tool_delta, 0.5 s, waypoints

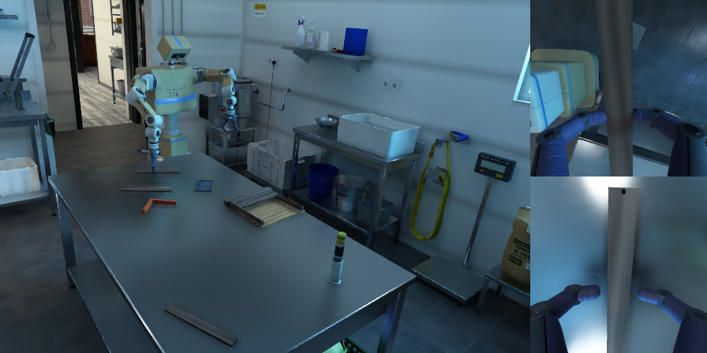R -605 881 2196, 0 100 0, -18 0 98, 44, tips 0 -30 130, 0 30 130. L -203 771 2727, 0 100 -1, 89 0 -46, 26, tips 0 22 130, 0 -20 131. Base. Camera 894, 3 37 93, 100 -7 0

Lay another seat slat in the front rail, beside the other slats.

R499500519500501500470t500514496i500482494 L500500500500500500485t500492496i500514493 B500501500
